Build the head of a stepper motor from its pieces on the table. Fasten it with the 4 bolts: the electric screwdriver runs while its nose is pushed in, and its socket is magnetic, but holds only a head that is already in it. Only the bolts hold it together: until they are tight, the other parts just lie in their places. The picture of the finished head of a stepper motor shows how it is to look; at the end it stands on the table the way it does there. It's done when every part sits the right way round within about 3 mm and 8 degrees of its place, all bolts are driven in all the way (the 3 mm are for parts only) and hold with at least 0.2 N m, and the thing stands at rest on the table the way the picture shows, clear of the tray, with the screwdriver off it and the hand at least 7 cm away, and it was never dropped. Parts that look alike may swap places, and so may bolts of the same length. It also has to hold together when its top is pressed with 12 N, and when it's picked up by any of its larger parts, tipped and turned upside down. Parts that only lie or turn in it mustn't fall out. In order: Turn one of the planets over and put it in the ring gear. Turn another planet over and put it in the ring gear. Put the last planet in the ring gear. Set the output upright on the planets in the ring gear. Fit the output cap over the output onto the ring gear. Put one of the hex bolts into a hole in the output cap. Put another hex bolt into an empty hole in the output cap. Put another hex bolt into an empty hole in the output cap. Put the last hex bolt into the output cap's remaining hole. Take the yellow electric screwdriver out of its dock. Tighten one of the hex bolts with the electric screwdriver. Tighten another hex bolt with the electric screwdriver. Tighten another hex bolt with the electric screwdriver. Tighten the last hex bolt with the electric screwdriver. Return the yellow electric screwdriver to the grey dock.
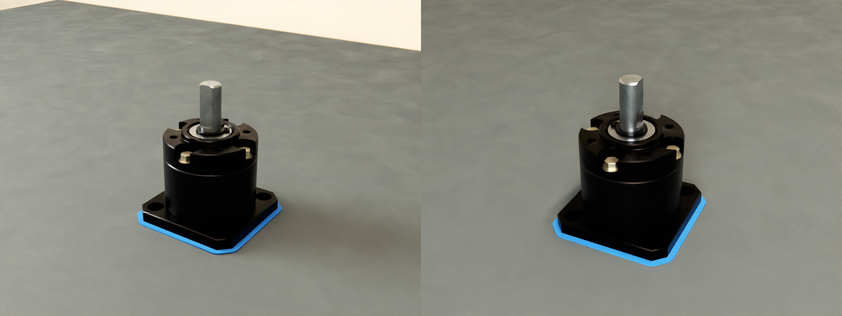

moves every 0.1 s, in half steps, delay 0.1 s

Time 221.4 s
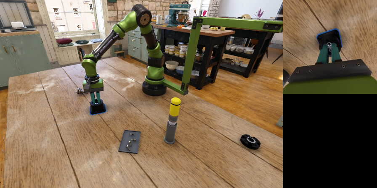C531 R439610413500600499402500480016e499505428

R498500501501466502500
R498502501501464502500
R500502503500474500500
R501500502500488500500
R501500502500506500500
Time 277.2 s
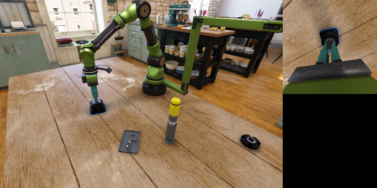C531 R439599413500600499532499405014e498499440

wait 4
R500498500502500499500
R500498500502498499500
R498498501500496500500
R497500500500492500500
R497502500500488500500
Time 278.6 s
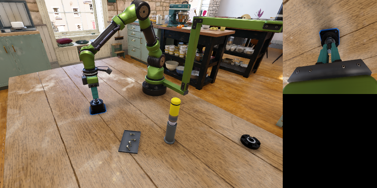C531 R439600413500600500539500408014e497499439

R498506501
hold
R500498500
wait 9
R498500501500498500520
hold
hold
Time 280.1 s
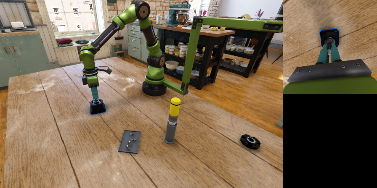C531 R439600413501600500540500408015e497499439

hold
hold
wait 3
R500494500
R500486500
R500478500
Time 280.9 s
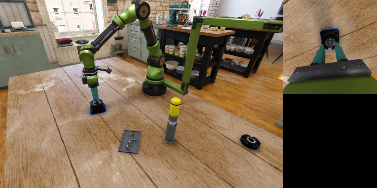C531 R439599413500600500540500408034e498499440

R500468500
R500468500
R500474500
R500482500
hold
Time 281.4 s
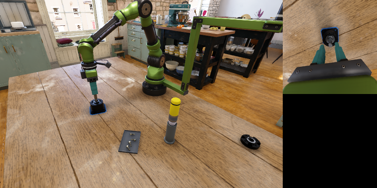C531 R439592413500600500540500408034e500497442

R500498497
hold
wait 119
R500500500500500500540
R500500500500500500540
R500500500500500500540
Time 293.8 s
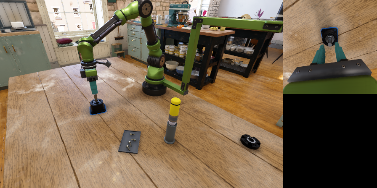C531 R439591413500600500540500408034e500497442

R503496498499496498540
R507492493499490498540
R513484483502480499527
R521476475503470498500
R527466463502458496500
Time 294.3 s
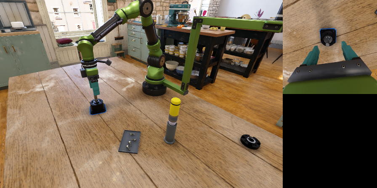C531 R441589410501600500550500413074e501496443

R532458455504446495500
R535452450504438495500
R536448447505436496500
R536448447506434495500
R537450446508434497500
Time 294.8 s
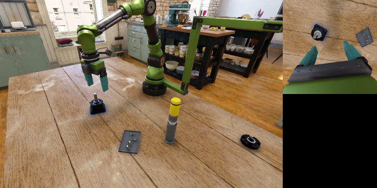C531 R451576397503600506588500453087e504496443

R539450445506434498500
R539450445506434498500
R538450443507434500500
R539450442507434500500
R539450442506434501500
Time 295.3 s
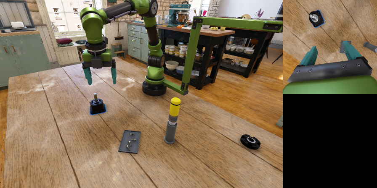C531 R462561382498599514599500515087e506497438

R538450443507434503500
R537454446505434504500
R543460447505436504500
R552470450505438504500
R565484453502442503500
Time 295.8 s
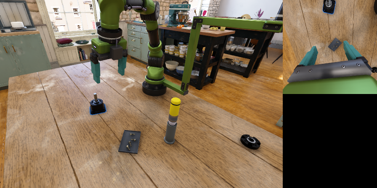C531 R473549366485598515571500571087e508500431

R576496458502444503500
R583508462502446503500
R589518466500448503500
R593520468498448501500
R594520466501448502500
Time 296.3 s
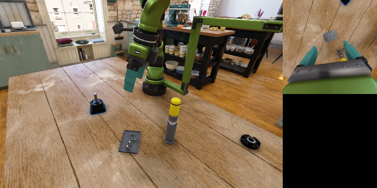C531 R496550355476597506525501597087e515500429

R595520464501450502500
R593524465498450501500
R591524466498448501500
R593524468500448503500
R595522468500450503500
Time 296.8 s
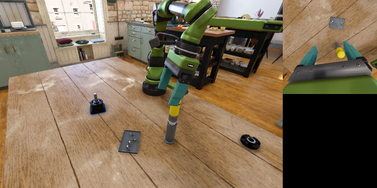C531 R519556347475597495480500598087e522501427

R597522467498450501500
R597524464498448501500e519522472
R597524464498448501500e513528466
R597524464498450501500e512534462
R596522465496450501500e512538459
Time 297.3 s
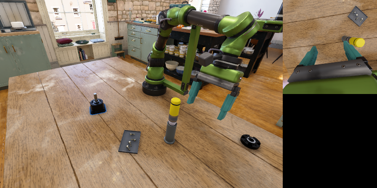C531 R549563337479596481432500573087e528507419

R594520466496448501500
R592522470497450500500e519544462
R591528479497452500500e515546462
R581534493497456500500
R577540508497458500500e507524483
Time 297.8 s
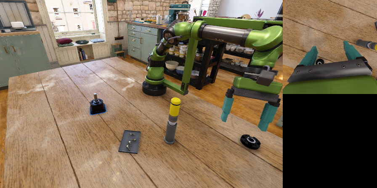C531 R575570329490595471406500534087e533518408

R572548524497464500500
R564554538497468500500
R561558550497470500500e490502497
R555562556500472500500
R554564557500472500500
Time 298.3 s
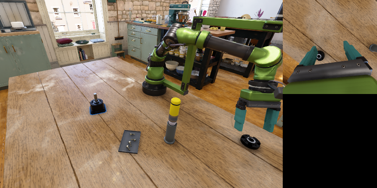C531 R594585339500594467400500501087e533521406

R559564558499472498500
R555564556499474498500
R549562554500476500500
R542554548500478500500e508526484
R538544539499480498500e503532480
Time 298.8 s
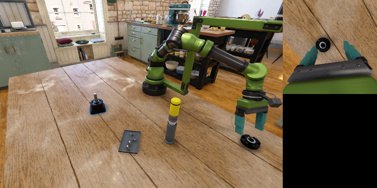C531 R609602355508594467403500476087e536524405

R528532529499486498500
R518518522500492500500
R508510511500496500500
R505504504500498500500
hold
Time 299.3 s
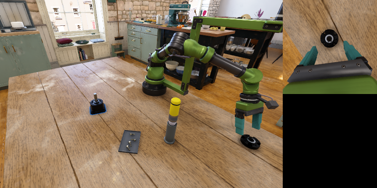C531 R614608361512594468406500467087e537529402

hold
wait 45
R499500498
R499502496
R502506489500498500500e497520490
R506512481e497532482
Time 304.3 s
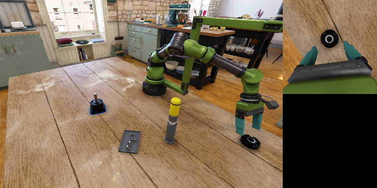C531 R614608361511594468406500467087e538529402

R507520475
R509528479500498500500
R507532485
R503530490e501530487
R501524494
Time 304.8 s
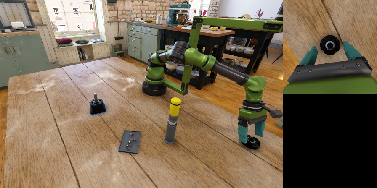C531 R616614356512594468406500465087e539537399

R499516498e494520492
R500508500
R499504498
hold
hold
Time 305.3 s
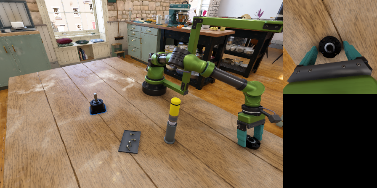C531 R616619355512594468406500465087e539541397

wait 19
R500500500500500500460
R500500500500500500460
R500500500500500500460
hold
R500500500500500500460
R500500500500500500490
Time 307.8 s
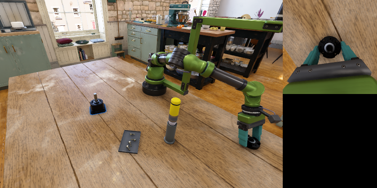C531 R616619355512594468406500465069e539541397

R500500500500500500490
R500500500500500500490
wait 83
R500496500
R500492500
R498484501500502500500
R492474503500504500500
R484466509500512500500
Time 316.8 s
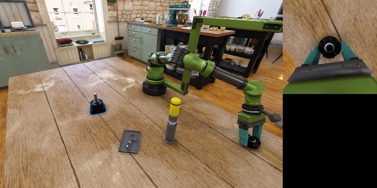C531 R616617355512594468406500466069e539540397

R468460518500522500500
R452458525500532500500
R433458534500544500500e458452518
R420460543500554500500
R412464546501560502500
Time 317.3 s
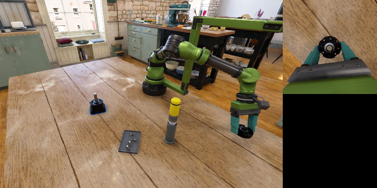C531 R605606360504594466400501491069e531529401

R411466547501562502500
R408470547503564500500e456458532
R406476544503562500500
R402482541501560502500
R398486539501560502500e449470535
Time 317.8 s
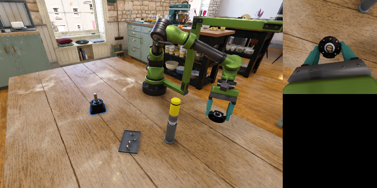C531 R580598373485594470412500547069e519516410

R398488539501560502500
R398490539501560502500
R398490537500560500500e446478544
R400488535500558500500
R401486537503558500500
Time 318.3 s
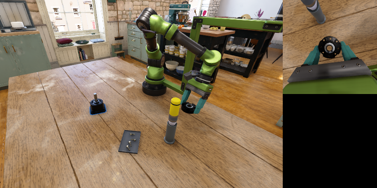C531 R552595383471594483451500587069e503508421

R401486537503560500500e452482560
R402488539500560500500
R404490538500558500500
R401492534501558502500e462492560
R402490531501558502500
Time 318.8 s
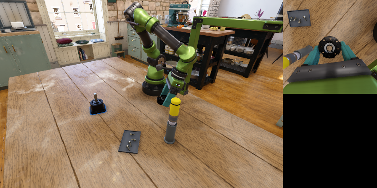C531 R525591393467594502505500600069e491503438

R405488532500558500500
R403488530500558500500
R402488529501558502500e480498551
R401490527501560502500
R402496521500562500500
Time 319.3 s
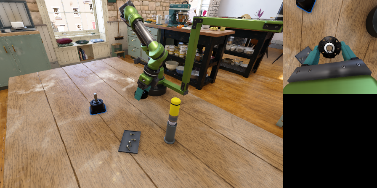C531 R498589402473594520558499582069e483501455

R402496514500564500500
R401496507500566500500e473518507
R404498503501566502500
R406498499501566502500
R413500499500562500500
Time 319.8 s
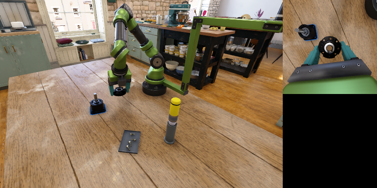C531 R470588405490594532595499532069e476505459

R423506499500554500500
R437510499500544503500e470530492
R454510498500530503500
R472508498500518500500
R486506498500510500500
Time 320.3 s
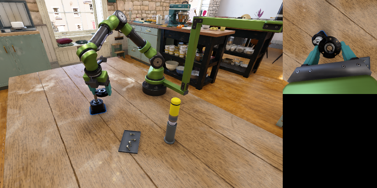C531 R451589405506594533599499485069e469512457

hold
hold
R500500500
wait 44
R498498501
R494498505
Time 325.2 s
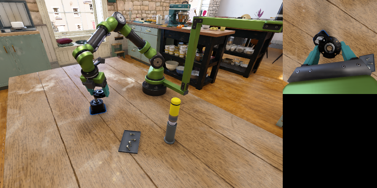C531 R449590405507594532598499481069e468513457

R489500508
R481502514
R474502522
R470502527
R469502525503500500500
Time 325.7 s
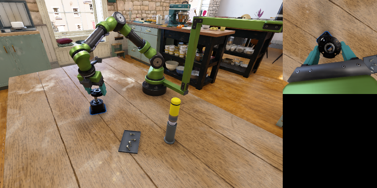C531 R444591409507594532598499481069e467513458

R474502522
R483502515
R490500507
hold
hold
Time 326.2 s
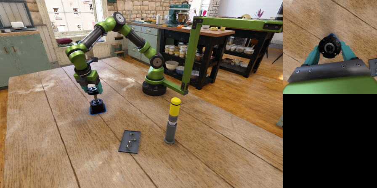C531 R439591413507594533598500481069e467514460

R500498500
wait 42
R500500500
hold
R501504502
R501508502
R500510500
R500510500
R500508500e491508504
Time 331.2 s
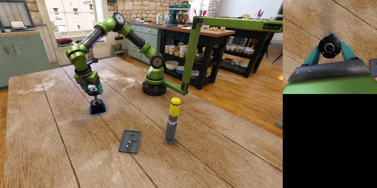C531 R439593413507594534598499481069e466514460

R500508500
R500510500
R500510500
R500510500
R500510500
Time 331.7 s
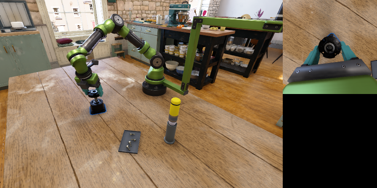C531 R439595413507594534598499481069e465516461

R500508500
R500508500
R500510500
R502510499
R502508499
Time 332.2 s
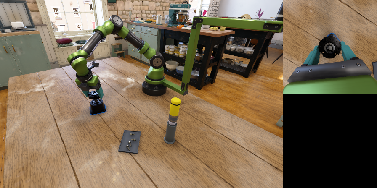C531 R439598413507594534598500481069e464517461

R500510500
R500500500
hold
hold
hold
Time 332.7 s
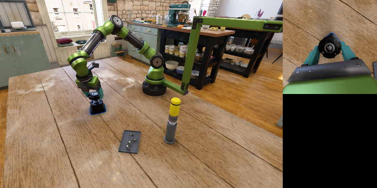C531 R439599413507594534598500481069e464517460

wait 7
R498500501
hold
R498502501
R497506500
R497508500
R498512501
R498516501
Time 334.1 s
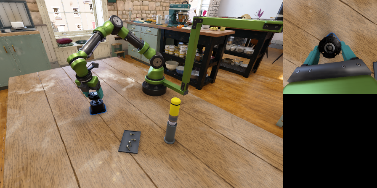C531 R439599413507594534598499481069e464517460

R498500501
hold
R500500500
hold
hold
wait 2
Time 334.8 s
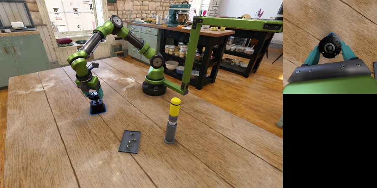C531 R438599413507594534598499481069e464517460

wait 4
R501500502
R503502500
R503504500
R503508500
R501510502
R500500500
hold
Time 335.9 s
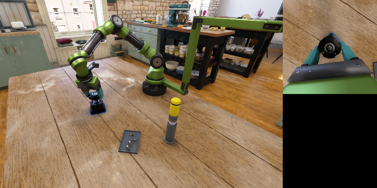C531 R439599413507594534598500481069e464517460

R500500500
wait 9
R502502499
R502504499
R502508499
R503512500
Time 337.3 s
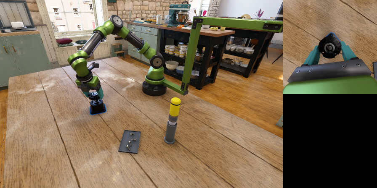C531 R439599413507594534598500481069e464517460

R500500500
hold
R500500500
hold
hold
hold
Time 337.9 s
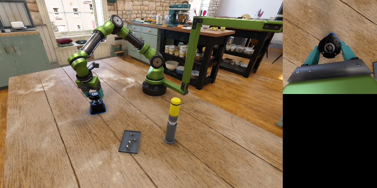C531 R439599413507594534598499481069e464517460

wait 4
R501498502
hold
R500500503
R498502504
R498504501
R498508501
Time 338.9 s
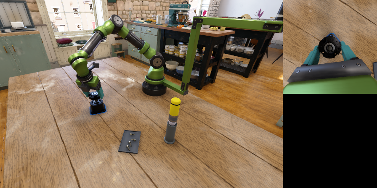C531 R439599413507594533598500481069e464517460

R500510500
R500508500
R499508498
R499508498
R500508500
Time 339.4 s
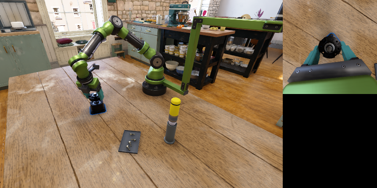C531 R439601413507594534598499481069e463518460

R500508500
R500508500
R500508500
R500508500
R500508500
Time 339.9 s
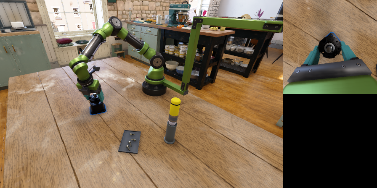C531 R439604413507594533598499481069e462519460

R500508500
R500506500
R498508501
R501510502
R501508502
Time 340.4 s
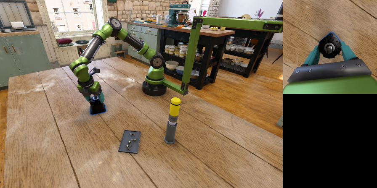C531 R439606413507594533598499481069e462520459

R498508501
R498508501
R500506503
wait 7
R500506503500502500518
hold
hold
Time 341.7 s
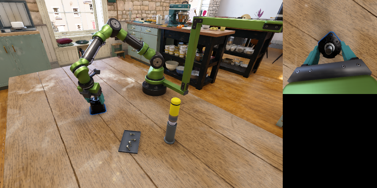C531 R439607413507594533598499481069e461521459

hold
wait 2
R500500500
hold
R500498500
R500492500
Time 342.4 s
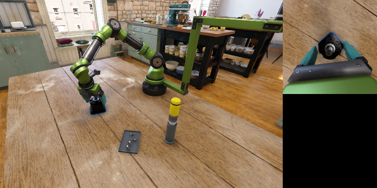C531 R439608413507594533598499480087e461521459

R500482500
R500472503494500502500
R500462503487500502500e514478537
R501456502475500503500
R500454500464500509500
